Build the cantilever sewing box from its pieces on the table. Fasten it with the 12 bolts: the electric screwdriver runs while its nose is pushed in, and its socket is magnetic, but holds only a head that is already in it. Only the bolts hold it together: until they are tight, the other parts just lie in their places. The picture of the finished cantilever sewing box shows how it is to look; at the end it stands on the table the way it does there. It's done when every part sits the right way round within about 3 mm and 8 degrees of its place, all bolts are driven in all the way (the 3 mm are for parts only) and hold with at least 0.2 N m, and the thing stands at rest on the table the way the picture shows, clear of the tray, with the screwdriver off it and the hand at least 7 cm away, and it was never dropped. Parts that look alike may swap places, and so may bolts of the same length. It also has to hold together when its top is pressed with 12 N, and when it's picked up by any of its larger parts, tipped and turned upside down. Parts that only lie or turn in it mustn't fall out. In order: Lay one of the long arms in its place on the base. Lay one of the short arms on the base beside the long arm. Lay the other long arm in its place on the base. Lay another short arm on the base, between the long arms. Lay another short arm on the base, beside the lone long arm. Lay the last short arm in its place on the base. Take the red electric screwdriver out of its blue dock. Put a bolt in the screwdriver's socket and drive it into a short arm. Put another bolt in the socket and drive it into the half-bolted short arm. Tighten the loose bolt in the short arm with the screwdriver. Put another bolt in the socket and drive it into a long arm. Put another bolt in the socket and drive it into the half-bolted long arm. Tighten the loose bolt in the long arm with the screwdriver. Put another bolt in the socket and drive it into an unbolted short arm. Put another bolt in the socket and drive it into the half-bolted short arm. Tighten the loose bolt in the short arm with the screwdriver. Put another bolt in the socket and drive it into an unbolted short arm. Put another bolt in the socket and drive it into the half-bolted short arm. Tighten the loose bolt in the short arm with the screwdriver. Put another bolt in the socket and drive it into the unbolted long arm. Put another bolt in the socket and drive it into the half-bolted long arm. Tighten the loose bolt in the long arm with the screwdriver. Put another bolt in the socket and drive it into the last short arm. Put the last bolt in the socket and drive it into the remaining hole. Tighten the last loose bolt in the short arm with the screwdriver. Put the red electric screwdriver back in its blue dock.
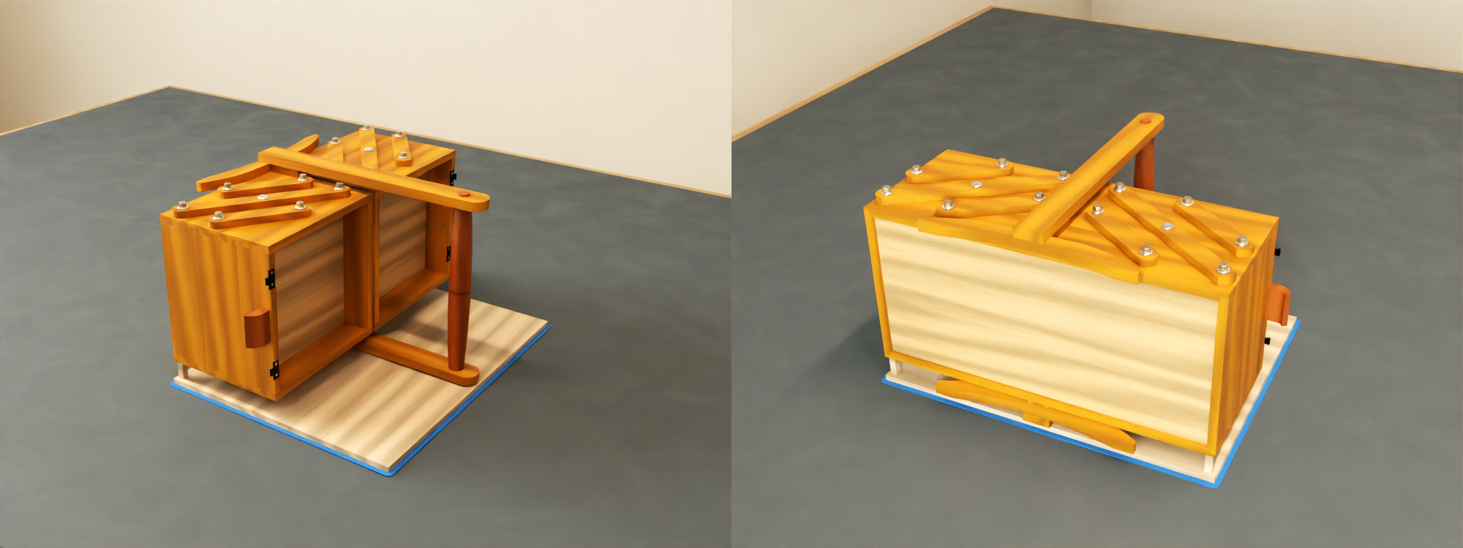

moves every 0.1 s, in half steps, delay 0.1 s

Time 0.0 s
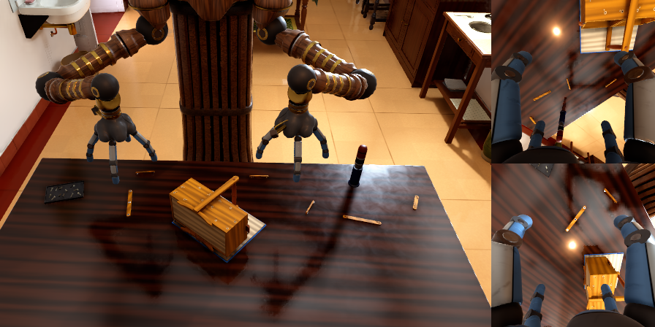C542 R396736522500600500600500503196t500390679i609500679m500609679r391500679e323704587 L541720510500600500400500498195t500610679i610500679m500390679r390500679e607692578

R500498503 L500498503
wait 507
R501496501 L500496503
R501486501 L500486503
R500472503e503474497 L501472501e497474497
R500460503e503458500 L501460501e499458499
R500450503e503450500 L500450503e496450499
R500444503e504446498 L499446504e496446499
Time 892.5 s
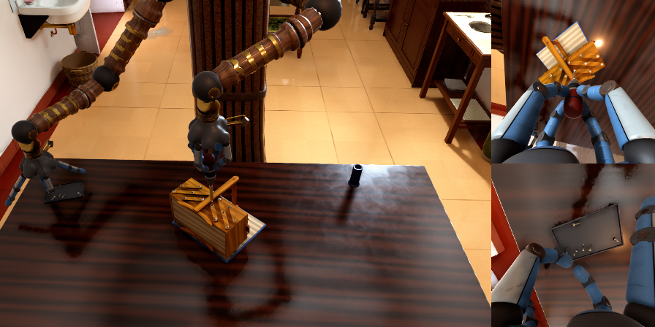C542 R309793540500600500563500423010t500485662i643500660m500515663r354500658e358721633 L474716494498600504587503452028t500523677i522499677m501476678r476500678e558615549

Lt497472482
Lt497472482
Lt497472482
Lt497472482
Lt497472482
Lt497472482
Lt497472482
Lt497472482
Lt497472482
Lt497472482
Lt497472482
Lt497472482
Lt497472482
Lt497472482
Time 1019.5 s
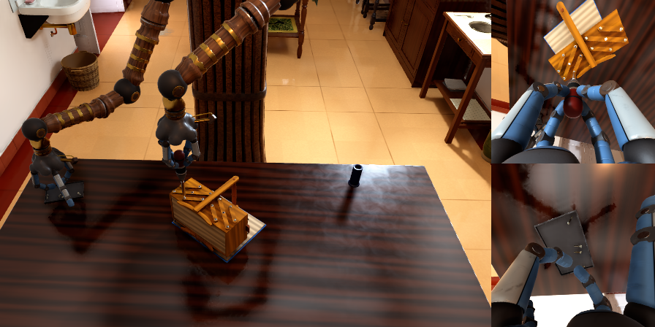C542 R316794545500600501423501436012t500485663i644500660m500516663r354500657e379733628 L449720502498600504587504452028t500523677i522500677m501476678r476500678e528602553

Lt503472482
L500500503t503472482e502524491
L500498503t503472482e505526491
L503500503t503472482
L503502503t503472482e503524494
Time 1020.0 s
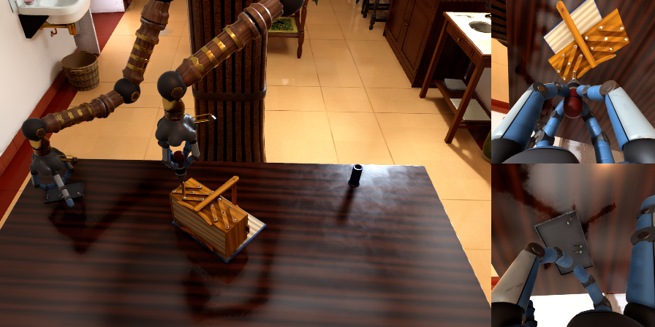C542 R316794545500600501423501436012t500485663i644500660m500516663r354500657e379733628 L449721502498600504587504452028t500523677i522500677m501476678r476500678e530606551

L502500504t503472482e504528493
L503500503t503472482
L503500503t503472482e501522493
L503500503t503472482
L503502503t503472482
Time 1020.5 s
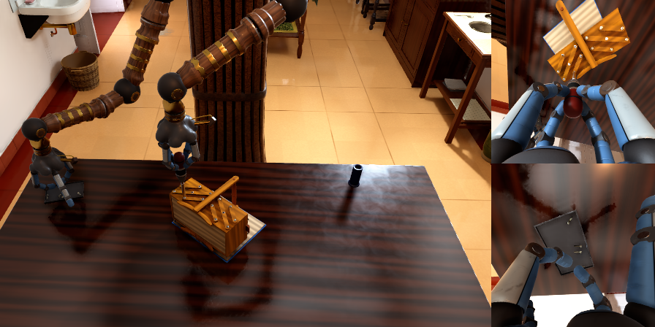C542 R316794545500600501423500436012t500485663i644500660m500516663r354500657e379733628 L449722502498600505587504452028t500523677i522500677m501476678r476500678e532610550

Lt503472482m499542469
Lt503472482
Lt503472482
Lt503472482
Lt503472482
Lt503472482
Lt503472482
Lt503472482
Lt503472482
Lt503472482
Lt503472482
Lt503472482
Lt503472482
Lt503472482
Lt503472482
Lt503472482r536500475
Lt503472482
Lt503472482
Lt503472483
Lt503472483
Lt503472482
Lt503472482
Lt503472482m500542469
Lt503472482
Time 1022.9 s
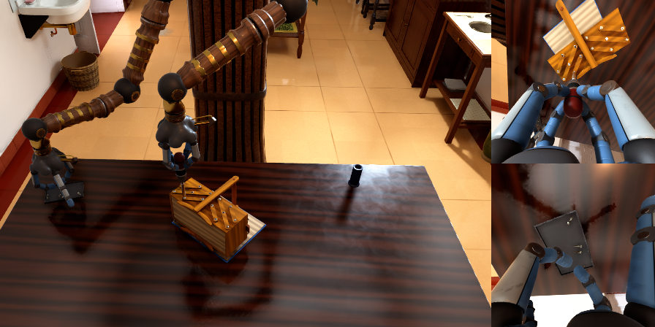C542 R316794545500600501423500436012t500485663i644500660m500516663r354500657e379732628 L449722502498600504587504452028t500523678i522500677m500476678r476500678e532610550

Lt503472482
Lt503472482
Lt503472482
Lt503472482
Lt503472482
L503498503t503472482
L503494503t503472482
L503492503t503472482
L501490501t503472482
L503492503t503472482
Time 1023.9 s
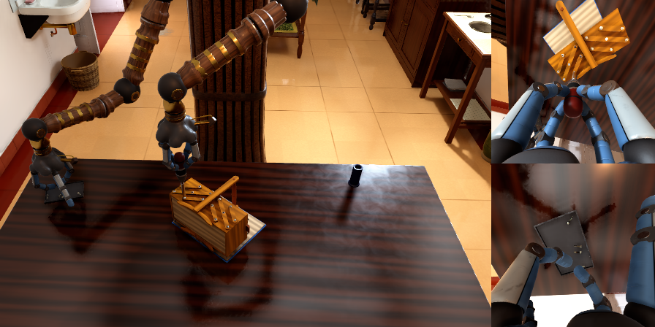C542 R316794545500600501423501436012t500485663i644500660m500516663r354500657e379732628 L449722502498600504587504452028t500523678i522500677m501476678r476500678e533610550

Lt503472482
Lt503472482r536501475
Lt503472482
Lt503472482
Lt503472482
Lt503472482
Lt503472482
Lt503472482
Lt503472482
Lt503472482
Lt503472482
Lt503472482
Lt503472482
Lt503472482
Lt503472482
Lt503472482
Lt503472482
Lt503472482
Lt503472482
Lt503472482
Lt503472482m499542469
Lt503472482
Lt503472482
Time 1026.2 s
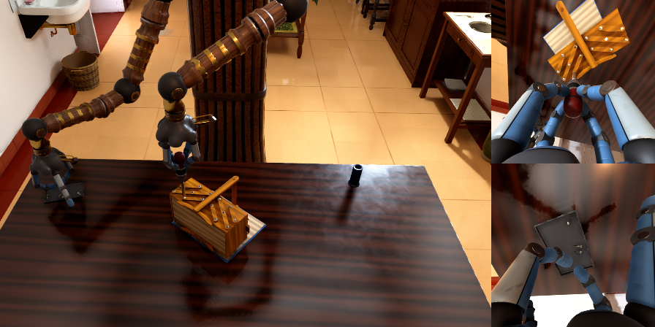C542 R316794545500600501423500436012t500485663i644500660m500516663r354500657e379732628 L449721502498600504587504452028t500523678i522500677m501476678r476500678e533610550

Lt503472482
Lt503472481
Lt503472481
Lt503472481
L501498501t503472482
L503502500t503472482
L504502501t503472482m500542469
Lt503472482
L503498503t503472482
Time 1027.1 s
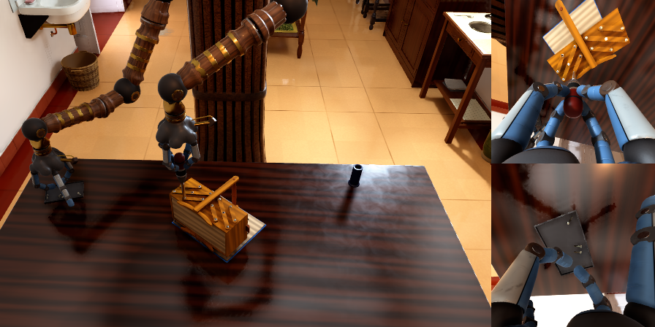C542 R316794545500600501423500436012t500485663i644500660m500516663r354500657e379732628 L449722501498600504587504452028t500523677i522500677m500476678r476500678e533610550

Lt503472481
Lt503472482
Lt503472482
Lt503472482
Lt503472482
Lt503472482
Lt503472482
Lt503472482
Lt503472482
Lt503472482
Lt503472482r536500475
Lt503472481
Lt503472481
Lt503472481
Lt503472481
Lt503472481
Lt503472482
Lt503472482
Lt503472482
Lt503472482
Lt503472482
Lt503472481
Lt503472481
Lt503472482r536501475
Lt503472482
Lt503472482
Lt503472482
Lt503472482
Lt503472482
Lt503472482
Lt503472482
Lt503472482
Lt503472482
Lt503472482
Lt503472482i461501472
Lt503472482
Lt503472482
Lt503472482
Lt503472482
Lt503472482
Lt503472482
Lt503472482
Lt503472482
Lt503472482
Lt503472482
Lt503472482
Lt503472482
Lt503472482
L502500504t503472482
L502502504t503472482
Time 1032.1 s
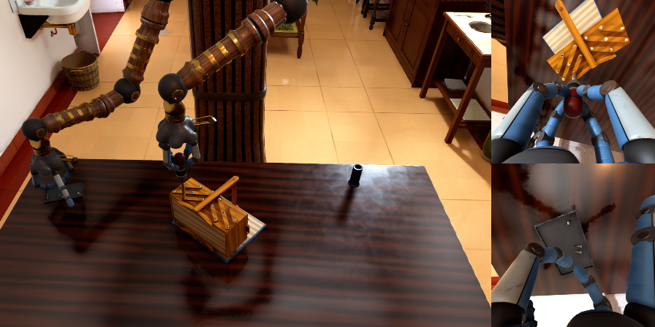C542 R316794545500600501423500436012t500485663i644500660m500516663r354500657e379732628 L449722501498600504587504452028t500523677i522500677m501476678r476500678e533610550

L503502503t503472482
Lt503472482
Lt503472482
L503502503t503472482
Lt503472482
L503502503t503472482
Lt503472482
Lt503472482
Lt503472482
Lt503472482
L503504503t503472482
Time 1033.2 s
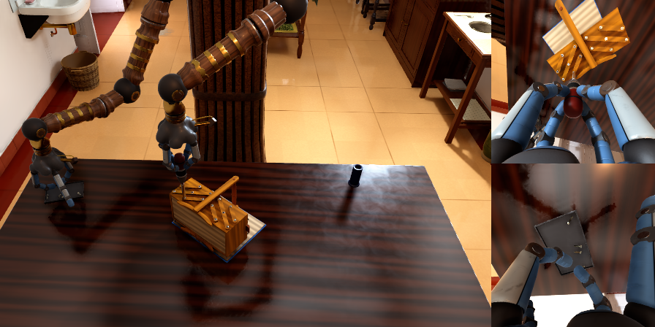C542 R316794545500600501423500436012t500485663i644500660m500516663r354500657e379732628 L449722501498600504587504452028t500523677i522500677m501476678r476500678e533611550

Lt503472482
Lt503472482
Lt503472482
Lt503472482
Lt503472482
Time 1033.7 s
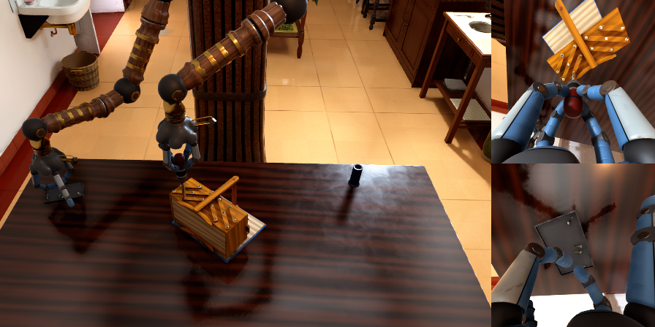C542 R316794545500600501423500436012t500485663i644500660m500516663r354500657e379732628 L449723501498600504587504452028t500523677i522500677m501476678r476500678e532611550

Lt503472482
L504504504t503472482
Lt503472482
L503504503t503472482
Lt503472482
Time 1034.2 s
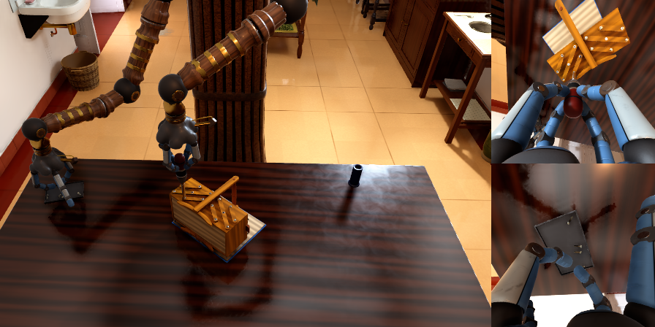C542 R316794545500600501423500436012t500485663i644500660m500516663r354500657e379732628 L449723501498600504587504452028t500523677i522500677m501476678r476500678e533611550

Lt503472482
Lt503472482
Lt503472482
Lt503472482
L503504503t503472482m500542470
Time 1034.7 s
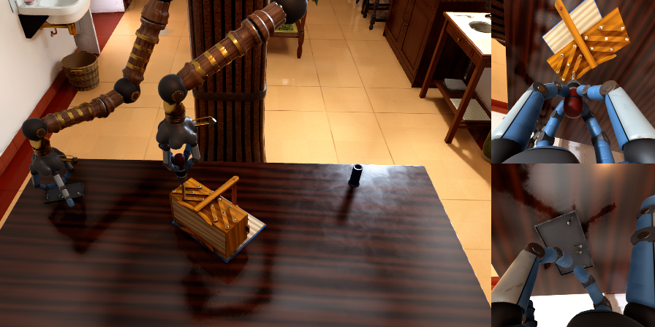C542 R316794545500600501423500436012t500485663i644500660m500516663r354500657e379732628 L449723501498600504587504452028t500523677i522500677m500476678r476500678e532611550

Lt503472482
Lt503472482
Lt503472482
L504504504t503472482
Lt503472482
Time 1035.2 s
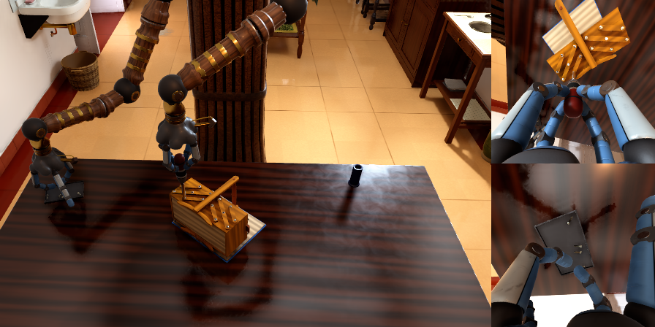C542 R316794545500600501423500436012t500485663i644500660m500516663r354500657e379732628 L449723501498600504587504452028t500523677i522500677m500476678r476500678e532611550

L503504503t503472482
Lt503472482
Lt503472482
Lt503472482
Lt503472482
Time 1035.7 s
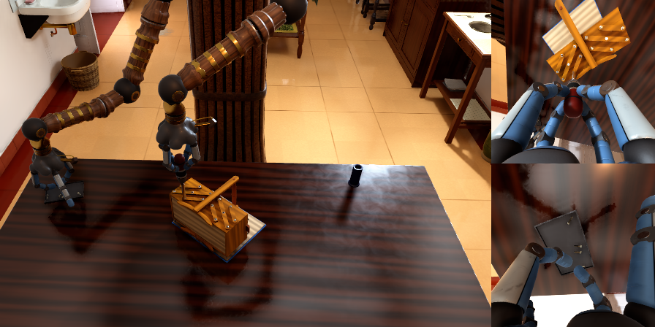C542 R316794545500600501423500436012t500485663i644500660m500516663r354500657e379732628 L449723501498600504587504452028t500523677i522500677m500476678r476500678e532611550

Lt503472482
Lt503472482
Lt503472482
Lt503472482
Lt503472482
Lt503472482
Lt503472482
Lt503472482
Lt503472482
Lt503472482
Lt503472482r536500475
Lt503472482
Lt503472482
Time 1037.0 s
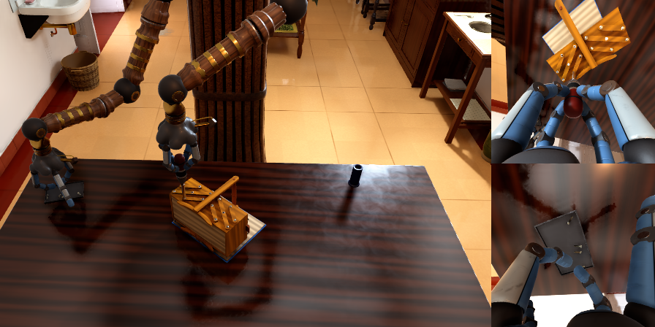C542 R316794545500600501423500436012t500485663i644500660m500516663r354500657e379732628 L449723501498600504587504452028t500523677i522500677m501476678r476500678e532611550

Lt503472482
Lt503472482
Lt503472482
Lt503472482
Lt503472482
Lt503472482
Lt503472482
Lt503472482
Lt503472482
Lt503472482
Lt503472482
Lt503472482
Lt503472482
Lt503472482
Lt503472482
Lt503472482
L503504503t503472482
Lt503472482
Lt503472482
L502506504t503472482
Lt503472482
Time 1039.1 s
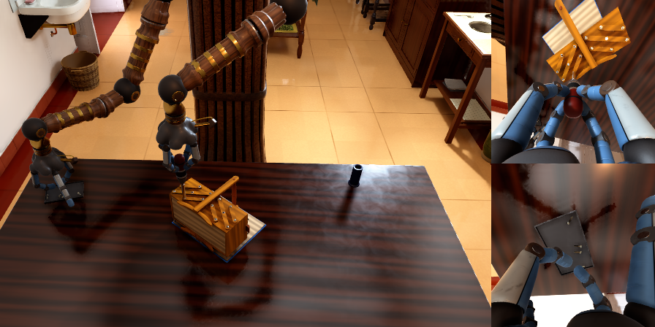C542 R316794545500600501423500436012t500485663i644500660m500516663r354500657e379732628 L449723501498600504587504452028t500523677i522500677m501476678r476500678e532611550

Lt503472482
Lt503472482
Lt503472482
Lt503472482
Lt503472482
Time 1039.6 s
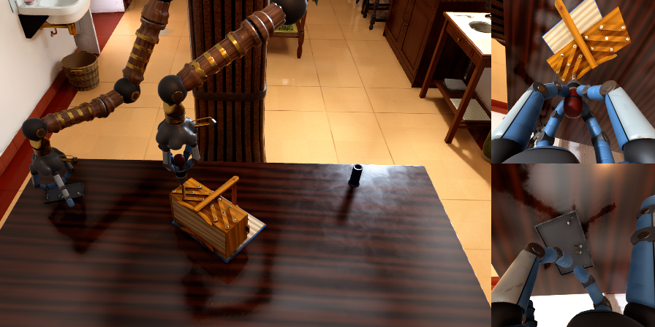C542 R316794545500600501423500436012t500485663i644500660m500516663r354500657e379732628 L449724501498600504587504452028t500523677i522500677m501476678r476500678e532611550

Lt503472482r536501475
Lt503472482
Lt503472482
Lt503472482
Lt503472482
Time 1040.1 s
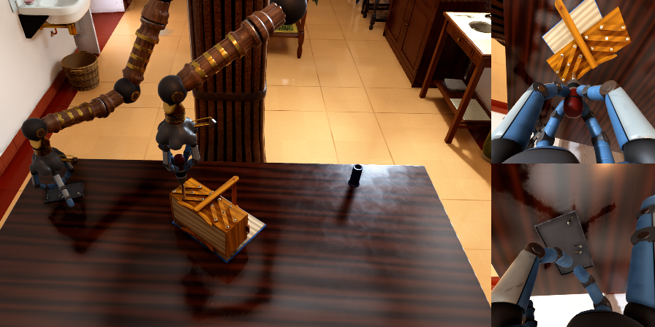C542 R316794545500600501423500436012t500485663i644500660m500516663r354500657e379732628 L449724501498600504587504452028t500523677i522500677m500476678r476500678e532611550

Lt503472482
Lt503472482
Lt503472482
Lt503472482
Lt503472482
Lt503472482
Lt503472482
Lt503472482
Lt503472482
Lt503472482
Lt503472482
Lt503472482
Lt503472482
Lt503472482
Lt503472482
Lt503472482
Lt503472482
Lt503472482
Lt503472482r536500475
Lt503472482
Lt503472482
Lt503472482
L504502504t503472482
L503498503t503472482
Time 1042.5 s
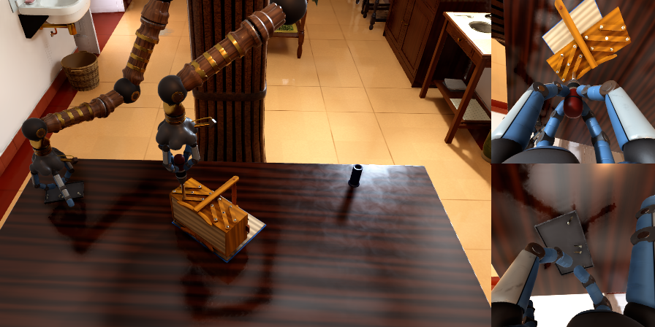C542 R316794545500600501423500436012t500485663i644500660m500516663r354500657e379732628 L449724501498600504587504452028t500523677i522500677m501476678r476500678e532611550

L504496501t503472482
L503494503t503472482
L503490503t503472482
L503488503t503472482
L503484503t503472482
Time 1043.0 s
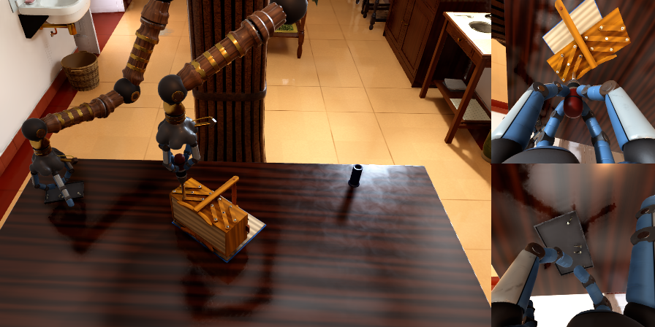C542 R316794545500600501423501436012t500485663i644500660m500516663r354500657e379733628 L449723501498600505587504452028t500523677i522500677m501476678r476500678e532611550

L503484503t503472482
L503488503t503472482
L501492501t503472482i461500472r536501475
Lt503472482
L502496504t503472482
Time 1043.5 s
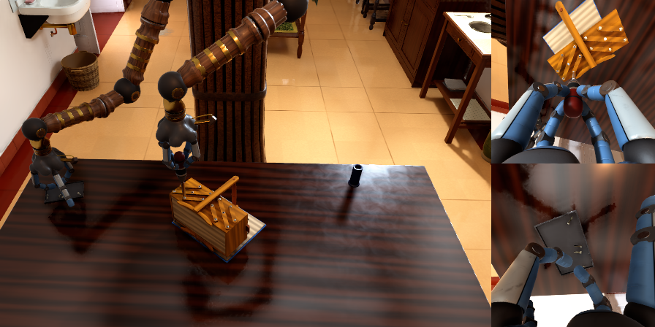C542 R316794545500600501423500436012t500485663i644500660m500516663r354500657e379732628 L449721501498600504587504452028t500523677i522500677m500476678r476500678e533610550

Lt503472482
Lt503472482
Lt503472482
Lt503472482i461501472
Lt503472482
Lt503472482
Lt503472482
Lt503472482
Lt503472482
Lt503472482r536500475
Lt503472482
Lt503472482
Lt503472482
Lt503472482
Lt503472482
Lt503472482
Lt503472482
Lt503472482
Lt503472482
Lt503472482
Lt503472482
Lt503472482
Lt503472482
Lt503472482
Lt503472482
Lt503472482
Lt503472482
Lt503472482
Lt503472482
Lt503472482
Lt503472482
Lt503472482
Lt503472482
Lt503472482
Lt503472482
Lt503472482
Lt503472482
Lt503472482
Lt503472482
Lt503472482
Lt503472482
Lt503472482
Lt503472482
Lt503472482
Lt503472482
Lt503472482
Lt503472482
Lt503472482
Lt503472482
Lt503472482
Lt503472482
Lt503472482r536501475
Lt503472482
Lt503472482
Lt503472482
Lt503472482
Lt503472482
Lt503472482
Lt503472482
Lt503472482
Lt503472482
Lt503472482
Lt503472482
Lt503472482
Lt503472482
Lt503472482
Lt503472482
Lt503472482
Lt503472482
Lt503472482
Lt503472482
Lt503472482
Lt503472482
Lt503472482
Lt503472482
Lt503472482
Lt503472482
Lt503472482
Lt503472482
Lt503472482
Lt503472482r536500475
Lt503472482
Lt503472482
Lt503472482
Lt503472482
Lt503472482
Lt503472482
Lt503472482
Lt503472482
Lt503472482
Lt503472482
Lt503472482
Lt503472482
Lt503472482
Lt503472482
Lt503472482
Lt503472482
R501498501 Lt503472482
R501510499500496500500 Lt503472482
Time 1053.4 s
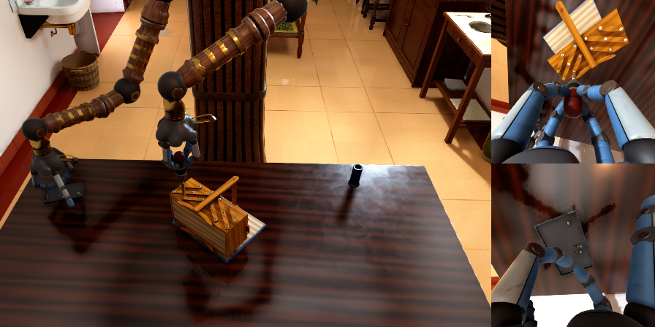C542 R316794545500600501423500436012t500485663i644500660m500516663r354500657e379732628 L449721501498600504587504452028t500523677i522500677m501476678r476500678e533610550

R501522496500490500500 Lt503472482
R501530496497488500500 Lt503472482
R501532496497490500500 Lt503472482
R503530497499494501500 Lt503472482
R503526497 Lt503472482
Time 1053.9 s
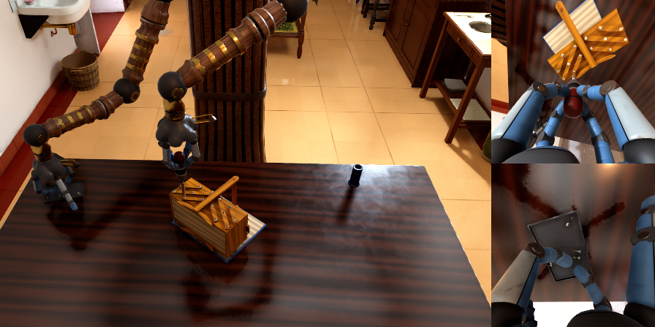C542 R316801544501600500428501430012t500485663i644500660m500516663r354500657e379732627 L449721501498600504587504452028t500523677i522500677m501476678r476500678e533610550

R503518500 Lt503472482
R503510503 Lt503472482
R503504503 Lt503472482
R500500503500500500500 Lt503472482
Lt503472482
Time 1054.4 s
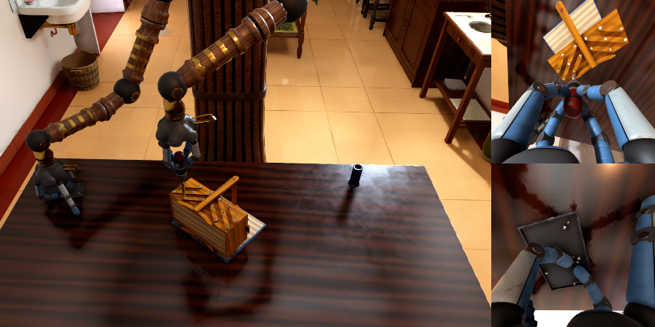C542 R316806543500600500429500430011t500485662i644500660m500515662r354500657e380732627 L449721501498600504587504452028t500523677i522500677m501476678r476500678e533609550

R501498501 Lt503472482
Rt500499501 Lt503472482r536501475
Lt503472482
Rm500501501 Lt503472482
Lt503472482
Lt503472482
Rt500502501i502500498m500498501 Lt503472482
Rt500505500m500496500 Lt503472482
Rm500495500 Lt503472482
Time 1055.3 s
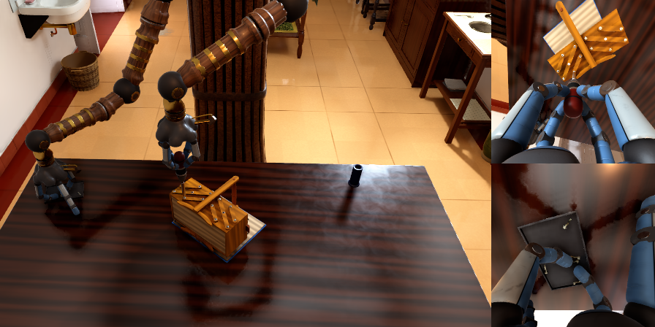C542 R316806543500600500429500430011t500485663i643500660m500515663r354500657e379732627 L449721501498600504587504452028t500523677i522500677m500476678r476500678e533610550

Rt500505500m500495500 Lt503472482
Rt500504500m500495500 Lt503472482
Rt500504500m500495500 Lt503472482
Rt500501499m500498498r502500502 Lt503472482
Rt500502499i500501500m500497498r507500506 Lt503472482
